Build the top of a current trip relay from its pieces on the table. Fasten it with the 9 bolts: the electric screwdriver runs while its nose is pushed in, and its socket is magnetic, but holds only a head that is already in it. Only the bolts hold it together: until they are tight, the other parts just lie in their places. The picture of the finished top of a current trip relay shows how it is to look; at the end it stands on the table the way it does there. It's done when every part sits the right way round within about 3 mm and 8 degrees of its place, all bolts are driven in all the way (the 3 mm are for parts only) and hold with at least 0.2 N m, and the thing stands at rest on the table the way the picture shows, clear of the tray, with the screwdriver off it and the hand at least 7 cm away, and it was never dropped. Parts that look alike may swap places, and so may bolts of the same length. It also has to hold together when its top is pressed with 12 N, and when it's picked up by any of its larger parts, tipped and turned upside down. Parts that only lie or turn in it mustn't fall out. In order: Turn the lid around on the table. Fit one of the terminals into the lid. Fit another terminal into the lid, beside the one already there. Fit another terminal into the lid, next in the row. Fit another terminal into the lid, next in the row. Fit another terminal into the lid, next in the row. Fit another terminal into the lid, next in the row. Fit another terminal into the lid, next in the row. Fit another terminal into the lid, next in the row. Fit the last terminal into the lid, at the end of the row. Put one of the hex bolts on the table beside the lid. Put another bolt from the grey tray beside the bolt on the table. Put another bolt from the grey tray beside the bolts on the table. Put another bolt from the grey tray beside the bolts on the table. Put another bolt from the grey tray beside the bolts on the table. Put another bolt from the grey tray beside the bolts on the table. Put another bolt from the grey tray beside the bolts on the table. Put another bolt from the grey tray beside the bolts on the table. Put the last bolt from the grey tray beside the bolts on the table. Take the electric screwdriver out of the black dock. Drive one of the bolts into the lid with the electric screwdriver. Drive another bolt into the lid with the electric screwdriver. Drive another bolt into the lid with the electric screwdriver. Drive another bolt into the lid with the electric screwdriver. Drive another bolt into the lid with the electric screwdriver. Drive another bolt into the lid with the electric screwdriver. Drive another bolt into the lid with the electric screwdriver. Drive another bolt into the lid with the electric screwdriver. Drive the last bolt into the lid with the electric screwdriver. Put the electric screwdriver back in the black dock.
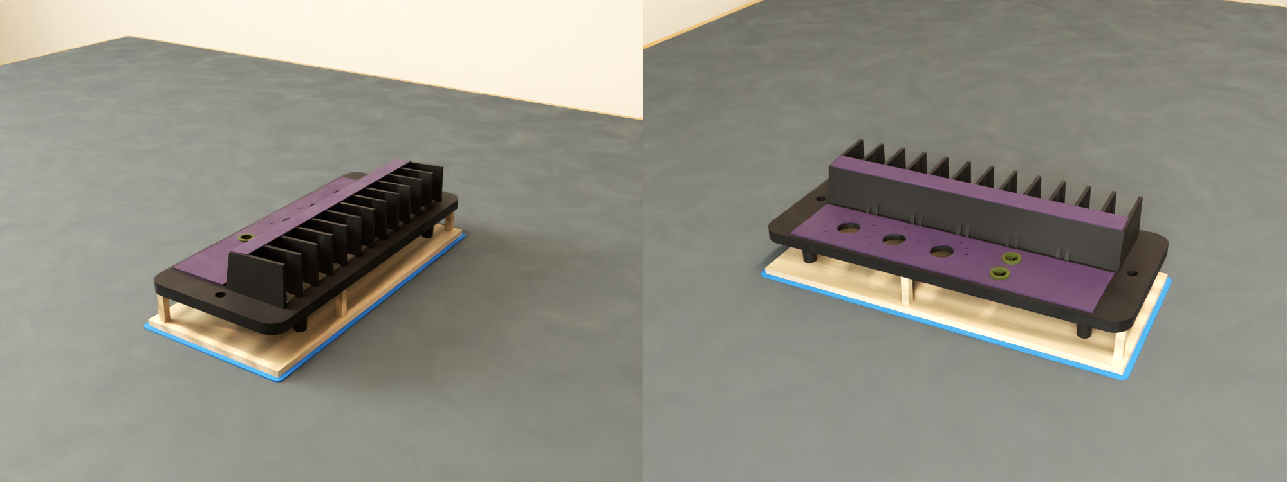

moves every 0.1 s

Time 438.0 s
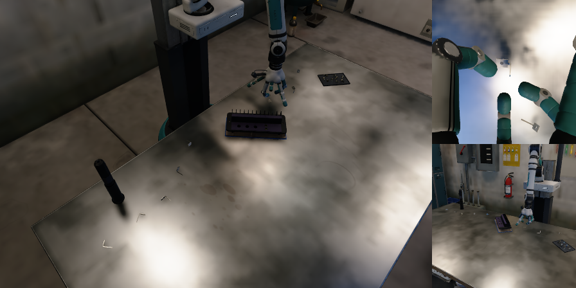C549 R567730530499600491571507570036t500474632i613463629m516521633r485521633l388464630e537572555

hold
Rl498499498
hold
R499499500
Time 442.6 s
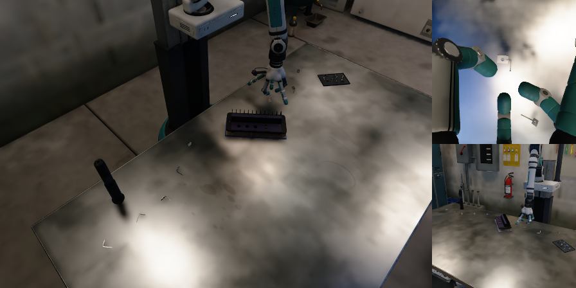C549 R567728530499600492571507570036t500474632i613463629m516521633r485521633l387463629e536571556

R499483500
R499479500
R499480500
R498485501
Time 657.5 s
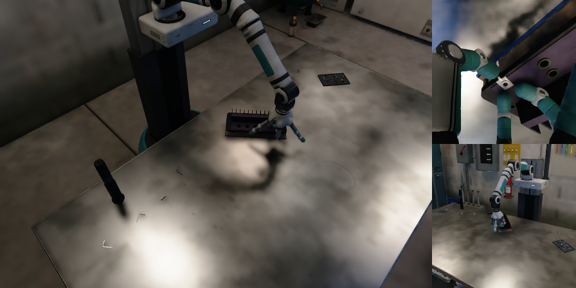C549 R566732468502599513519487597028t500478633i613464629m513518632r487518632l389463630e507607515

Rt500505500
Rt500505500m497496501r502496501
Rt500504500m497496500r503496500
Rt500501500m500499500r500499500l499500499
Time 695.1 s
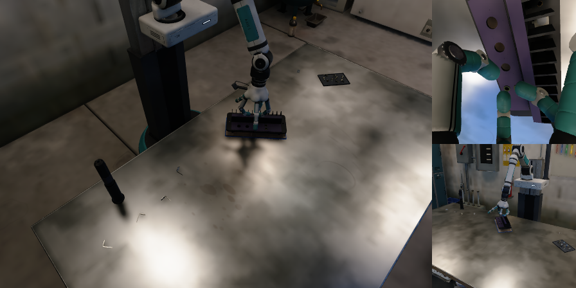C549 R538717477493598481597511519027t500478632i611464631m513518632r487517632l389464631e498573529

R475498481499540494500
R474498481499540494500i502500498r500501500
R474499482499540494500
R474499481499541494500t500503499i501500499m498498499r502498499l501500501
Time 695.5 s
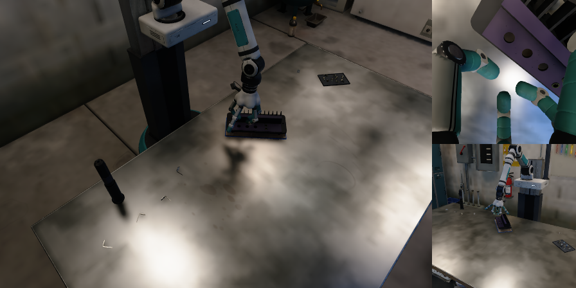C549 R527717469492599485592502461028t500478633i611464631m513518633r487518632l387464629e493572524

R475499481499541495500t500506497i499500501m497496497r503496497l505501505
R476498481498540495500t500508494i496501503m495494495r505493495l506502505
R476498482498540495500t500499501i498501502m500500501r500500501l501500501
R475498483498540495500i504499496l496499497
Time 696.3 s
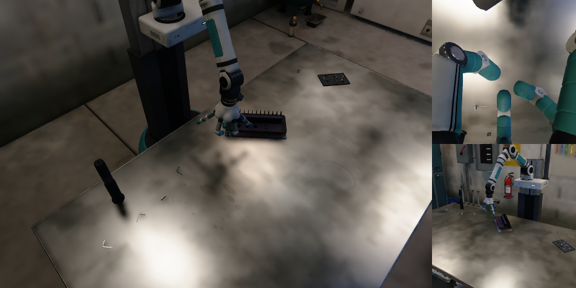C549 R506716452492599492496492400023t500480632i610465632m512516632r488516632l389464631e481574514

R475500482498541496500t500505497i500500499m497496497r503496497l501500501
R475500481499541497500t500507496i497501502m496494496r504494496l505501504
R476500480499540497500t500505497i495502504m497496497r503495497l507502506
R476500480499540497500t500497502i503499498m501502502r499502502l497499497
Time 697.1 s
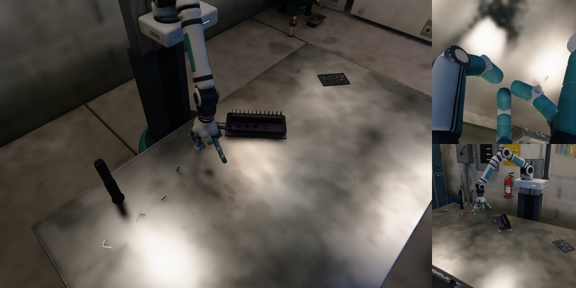C549 R488718437495600498408494461016t500485632i610464632m509513632r491513632l390464632e469581504

R476509484499540497500t500499501i503499497m500500501r500500501l496499496
R475510483499540498500l496499496
R477511482500539498500t500496503l496499496
R480510484500536498500i503499497l496499496
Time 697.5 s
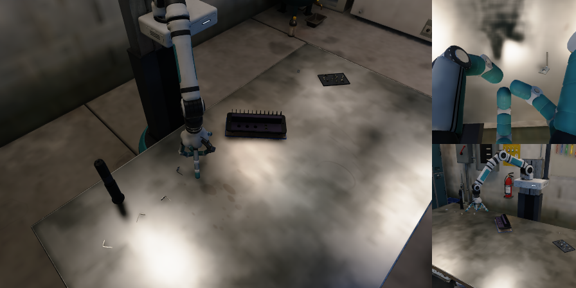C549 R478723429498600500402498519015t500484632i610464632m509512632r491512632l390465632e463587498

R484508487500531498500l498499498
R488505491500522499500
R493503495500514499500
Rl496499496
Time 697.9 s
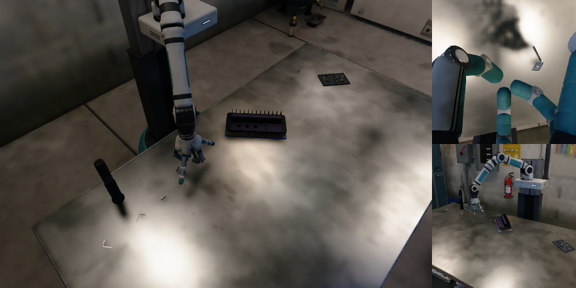C549 R473726424500600501415500553016t500484632i611464631m509513633r491513633l391465633e460592495

R499499500
R500498501499500500500
Rl498499498
R500499501
hold
Rl496499496
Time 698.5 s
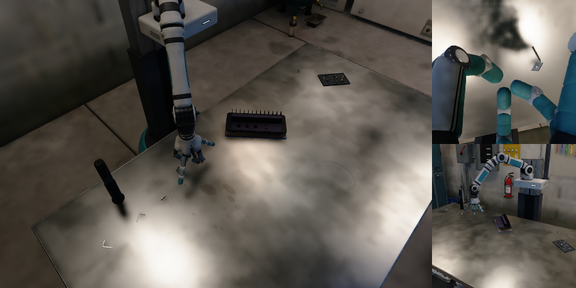C549 R473726424500600500415500553016t500484632i611464631m509513633r491513633l390465632e460592495

hold
hold
Rl497499497
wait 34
R499499501
R495500501
R489502500500501500500
R478506498500502500500
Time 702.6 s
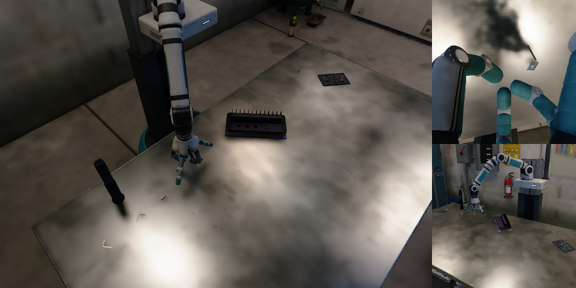C549 R470727424500600500416500554016t500484632i611464631m509513633r491513633l390465632e458592495

R469511496500502500500
R464515496500503500500
R465517497500503501500
R474516499
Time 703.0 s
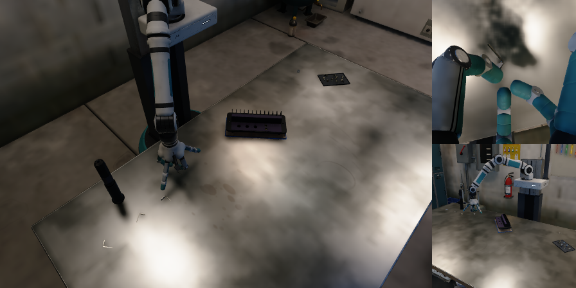C549 R455734421500600501418499557016t500484632i611464631m509513633r491513633l390465632e451597492

R486514501500501500500
R497509503
R503504505
R507499508
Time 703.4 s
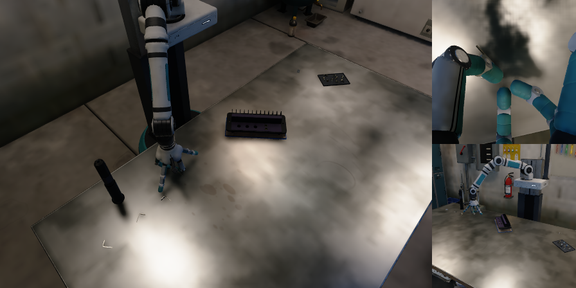C549 R454738422500600501418499558016t500484632i611464631m509513633r491513633l390465632e450600491

R508497510
R509495509
R510493509
R515490508
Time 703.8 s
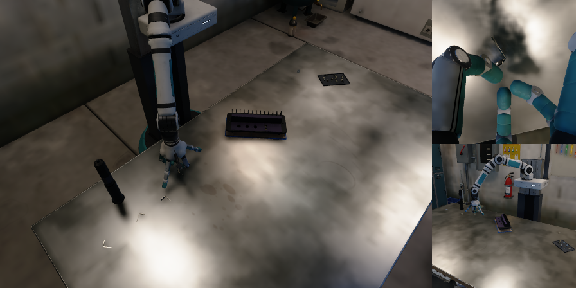C549 R458736426500600501418499558016t500484632i611464631m509513633r491513633l390465632e452597492

R519488508
R522488507
R523490507
R518493506
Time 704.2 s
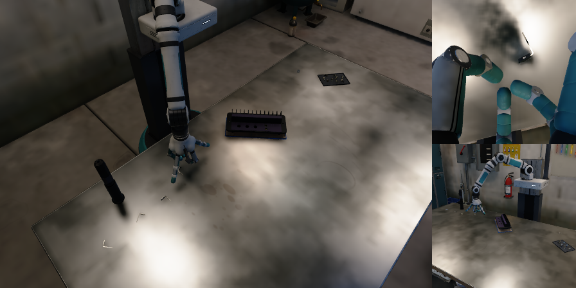C549 R468732429500600501418499558016t500484632i611464631m509513633r491513633l390465632e457592495

R512495505
R506496503
hold
hold
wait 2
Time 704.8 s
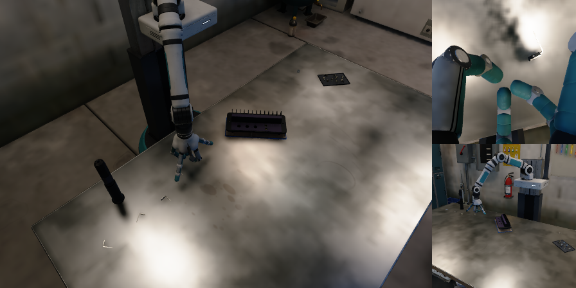C549 R470731430500600501418499558016t500484632i611464631m509513633r491513633l390465632e458591495

hold
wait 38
R497502498
R491506495499501500500
R485511491499503500500
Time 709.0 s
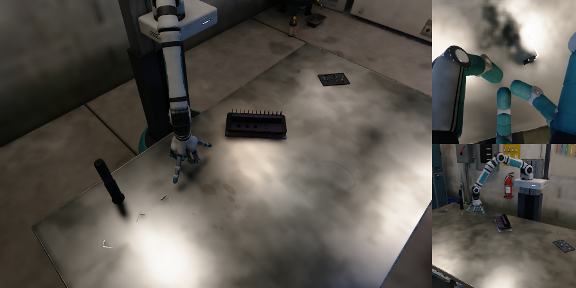C549 R468733428500600500419500559016t500484632i611464631m509513633r491513633l390465632e458593495

R480515487500504500500
R481517488500503500500
R487516493499502500500
R493512497
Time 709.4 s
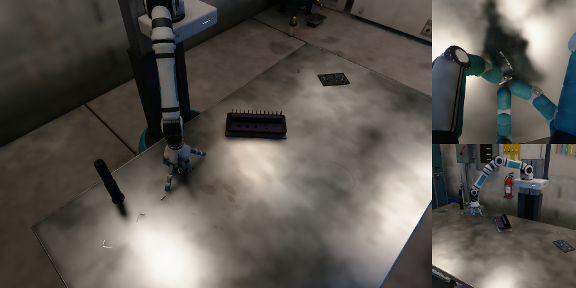C549 R461739424500600501421500562016t500484632i611464631m509513633r491513633l390465632e454601491

R497507499
R499504501
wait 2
Rt500502500m499498500r501498500
Rt500505500m497496500r503496500
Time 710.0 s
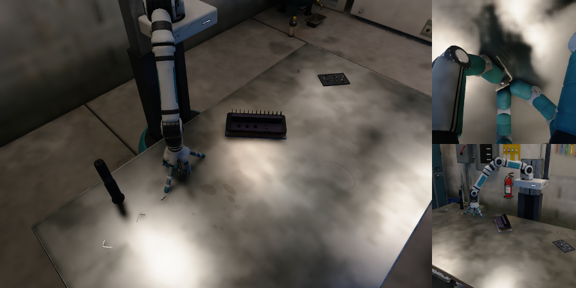C549 R461742423500600500422500562015t500484632i611464631m509513633r491513633l390465632e454603491

hold
Rt500505500m497496500r503496500
Rt500505500m497496500r503496500
Rt500505500m497496500r503496500
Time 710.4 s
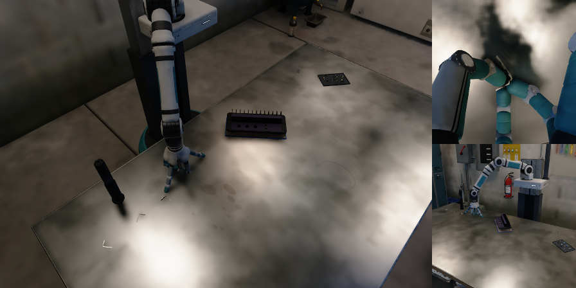C549 R461742423500600500422500562006t500490632i611464631m507509633r493509633l390465632e454603491

Rt500505500m496495500r504495500
Rt500500499m498499499
Rt500501498i501500499m497498497r503498497l498499498
Rt500503496i498501502m496497495r504497495l501500501
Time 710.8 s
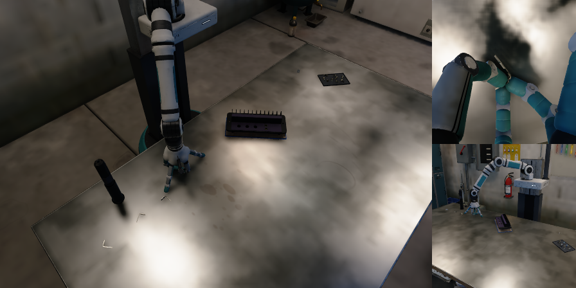C549 R461741423500600500422500562001t500492632i611464631m507506634r494506634l390464632e454602491

Ri494502505l505501504
Ri493502506l507502505
R500499501i493502506l507502506
R500498501i494502505
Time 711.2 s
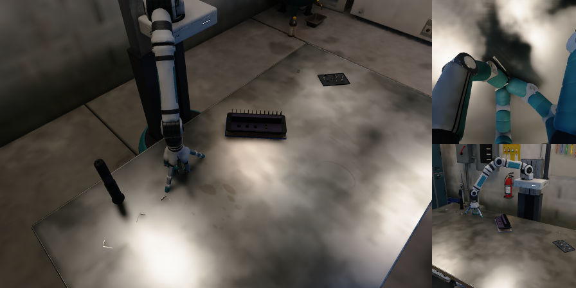C549 R461741423500600500422500562001t500493632i607466635m507506633r494506633l393465635e454602491

R499496501i493502505l506502505
R499495502l506502505
R499493502
R499491502t500504498i496501503
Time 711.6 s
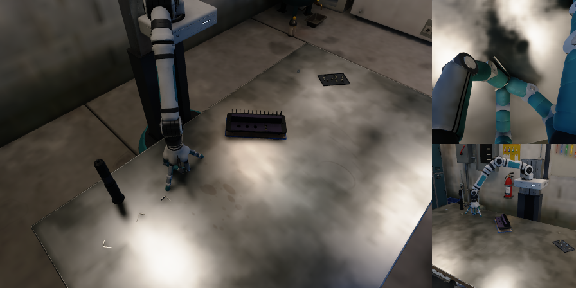C549 R461740423500600500422500562001t500493632i600467640m507506633r494506633l399467639e453601491

R499490502i496501503
R499493501
Ri501500500
R500499501
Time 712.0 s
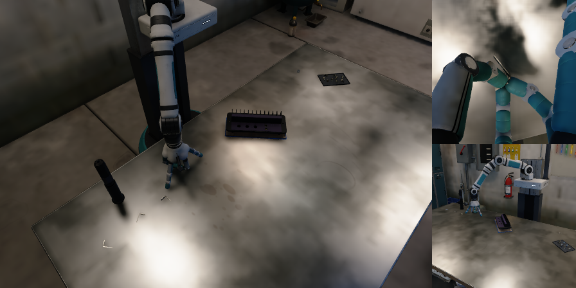C549 R460737423500600500422500562001t500493633i598468642m507506633r494506633l400467640e453599492

hold
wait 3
R504496503m496498497r503498497
R510492505500499500500t500502498i503499497l499500499
R520485508501497500500i504498497m496498498r503498498l498499498
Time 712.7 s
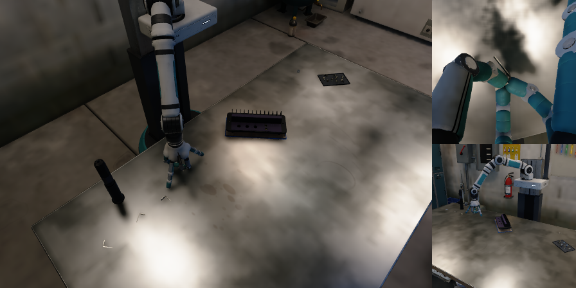C549 R462736424500600500421500562001t500493633i598468641m507506633r494507633l400467640e454597492

R529478512501496500500i505498496
R537475515501496500500i506498495l500500499
R542476517501496500500i506498496m497499498l501501501
R546480519501495499500l502501501
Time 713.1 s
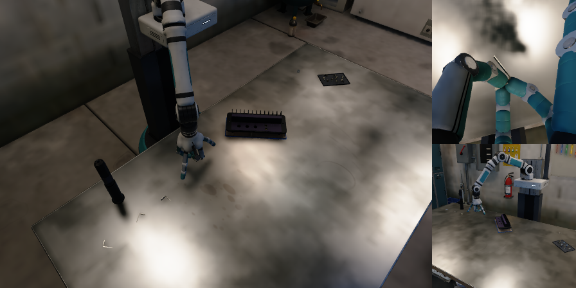C549 R477727430500600501418499557001t500493633i600467640m507506633r494506633l399467639e462589497

R548484521502495499500i506498496
R550491522502495500500
R552496522501495500500t500502499l499499499
R551499521501495499500
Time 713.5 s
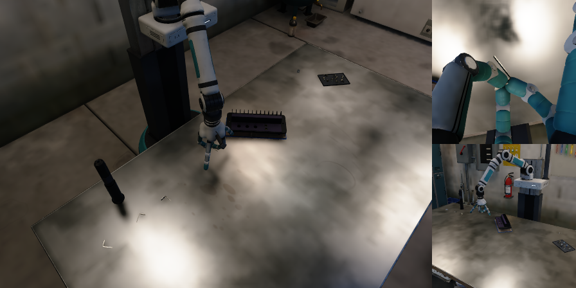C549 R495723438499600503414498551001t500493632i604466637m507506633r494506633l401468640e473585502

R550498519502495499500
R548499520502495499500l499500499
R547500521501495499500
R547500521501495499500
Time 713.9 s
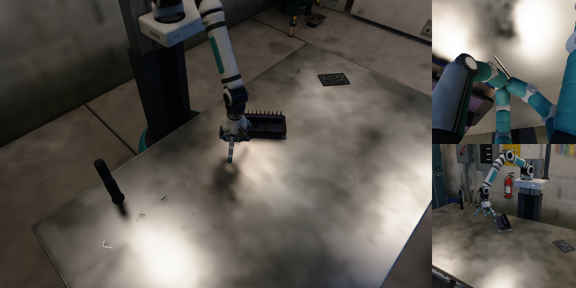C549 R516723447500600505411498545001t500493633i605466636m507506633r494506633l400467639e484587507

R549499520501495499500l499500500
R550498520501495499500
R550499521501495500500
R549499521502495500500
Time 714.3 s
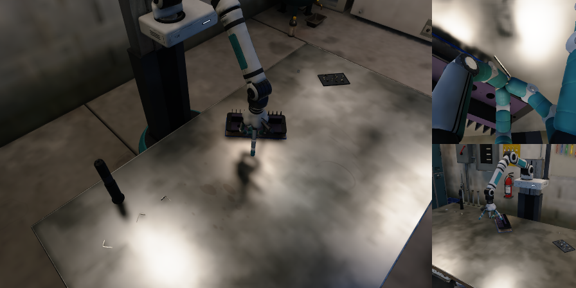C549 R538723456500600506407497538001t500493633i605466636m507506633r494506633l398467638e495590512

R548499520501496499500
R545499518501496499500
R541499516501496499500
R531499512501497499500
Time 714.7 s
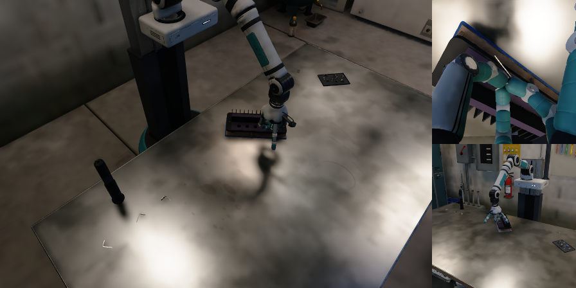C549 R560723466499600508405497531001t500493633i605466636m507506633r494506633l399467638e504596517

R520499508501498499500
R510499504
hold
hold
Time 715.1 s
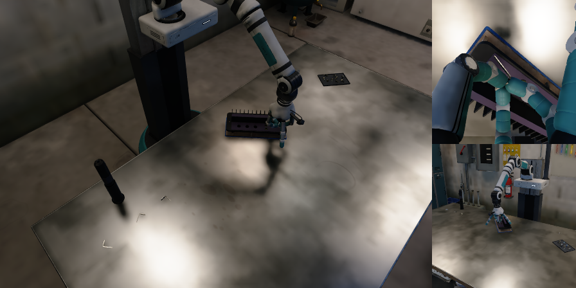C549 R566723468499600509404497529001t500493633i605466636m507506633r494506633l399467638e506599518

hold
hold
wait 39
R498504501499497499500
R497510501499495499500
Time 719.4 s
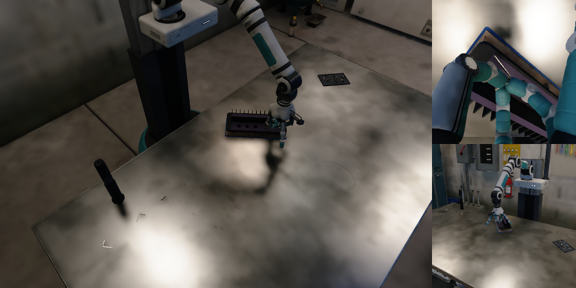C549 R566724468500600508404498528001t500493633i605466636m507506633r494506633l399467638e506599518

R497514501499493499500
R497516499499493498500
R498513499
R498509500500498499500
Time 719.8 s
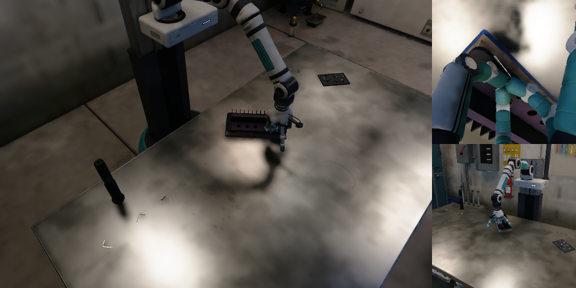C549 R565730468501600508402499520001t500493633i605466636m507506633r494506633l399467638e507602517

R500504501
hold
R499499500
hold
hold
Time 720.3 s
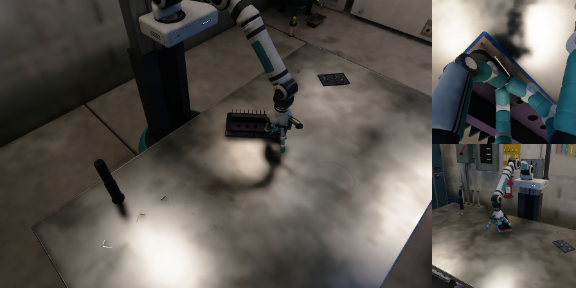C549 R565731468501600508402500519001t500493633i605466636m507506633r494506633l399467638e507603517

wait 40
Rt500501499m499500499r501499499
R499499501t500499500m500501500r500501500
hold
Rm501501500r499501500
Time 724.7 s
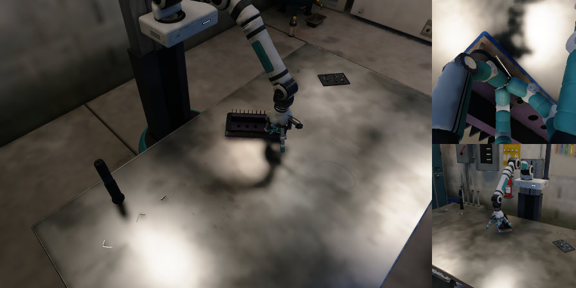C549 R565732468501600508402500519002t500492633i605466636m507507633r493507633l399467638e507603517

Rt500498500m501501500r499501500
Rt500495500i503499497m501504500r498503500l495498496
Ri505498495m500503500r500503500l492497494
Ri506498495l491497493
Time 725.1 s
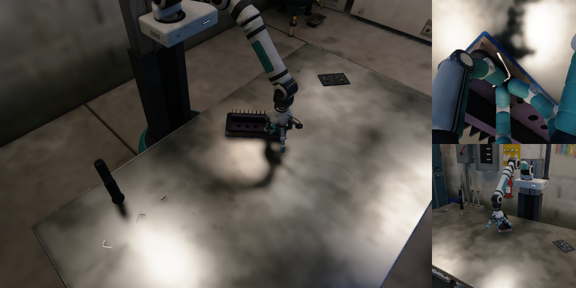C549 R565732468501600508402500519008t500489633i607465634m508509633r492509633l395466636e507603517

Ri505498496l493498494
Ri503499497
Rt500496500i501500499m502503500r498503500l497499497
Rt500495500i501500499m502504500r497504500l497499498
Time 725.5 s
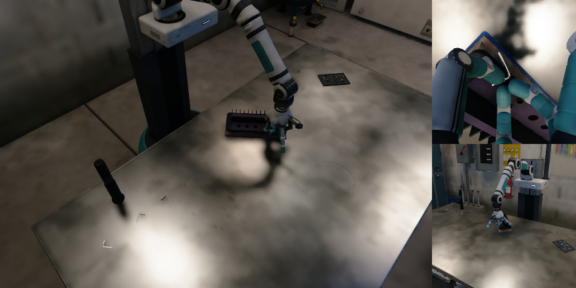C549 R565732468501600508402500519012t500486633i610464632m509511633r492511633l390464632e507603517

Ri504499496
Ri504499496m501502500r499502500l497499497
hold
hold
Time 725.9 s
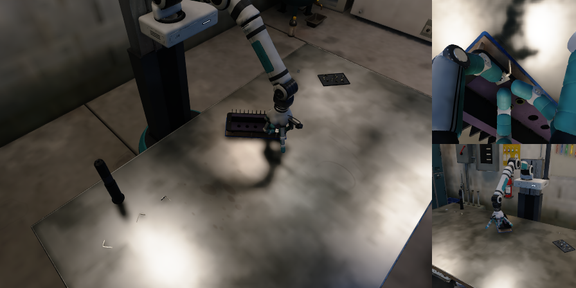C549 R565732468501600508402500519018t500482633i611464631m510514633r490514633l387463629e507603517

Rt500496500m502504500r498503500
Rm503504500r497504500
Rt500496500
hold
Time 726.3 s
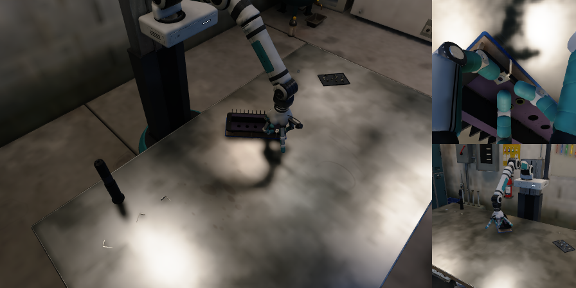C549 R565732468501600508402500519026t500479633i611464631m512517633r488517633l387463629e507603517

hold
hold
Rt500497500m502503500r498503500
R499498501
Rt500497500
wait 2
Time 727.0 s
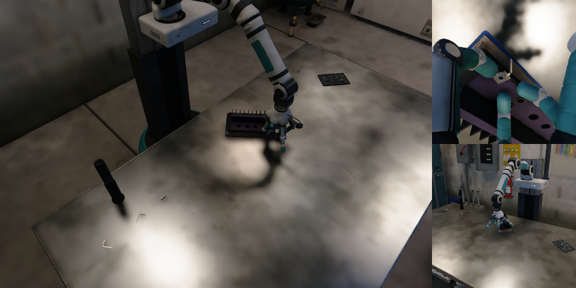C549 R565731468501600508402500519034t500475633i611464631m515520633r485520633l387463629e507603517

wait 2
R499498500
R499494500
R499489500
R499484500
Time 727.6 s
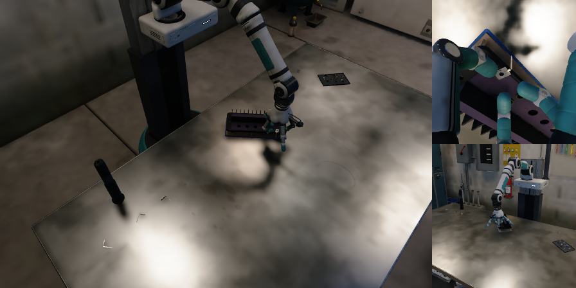C549 R565728468501600508402500519034t500475633i611464631m515520633r485520633l387463629e507601517

R499482500500499500500
R499485500500483499500
R499490501500463498500
R499495501500451497500
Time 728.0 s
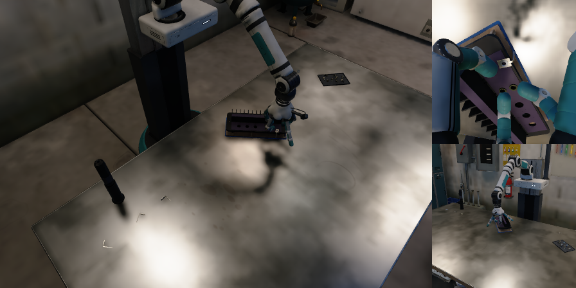C549 R565723468501600508401502483034t500475633i611464631m515520633r485520633l387463629e506598518

R499497500500448496500
R499498500500448495500
R499498500500448495500
R499498499500448495500
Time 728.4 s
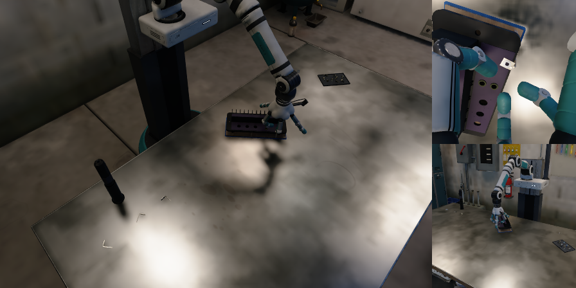C549 R565723468501600508434507426034t500475633i611464631m515520633r485520633l387463629e506597518

R499498499500448495500
R499498500500448495500
R499499501500447495500
R499499500499447495500
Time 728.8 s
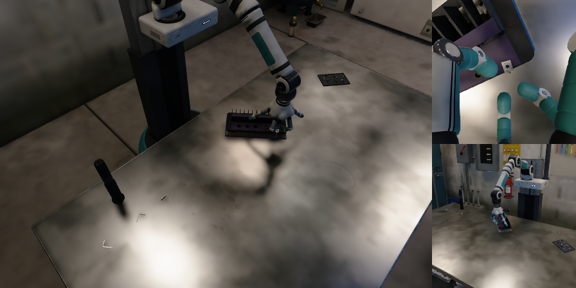C549 R565723468501600510515509402034t500475633i611464631m515520633r485520633l387463629e506598518

R498499500499448494500
R498498500500448494500
R498498500500448495500
R499499500499448495500
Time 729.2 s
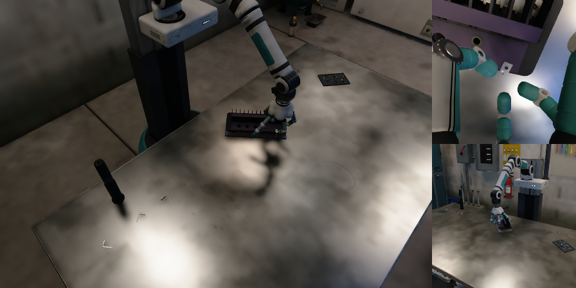C549 R565722468502599510580505440034t500475633i611464631m515520633r485520633l387463629e505598518

R499499500499448494500
R499498500500448494500
R498498500500448494500
R499499500499447494500
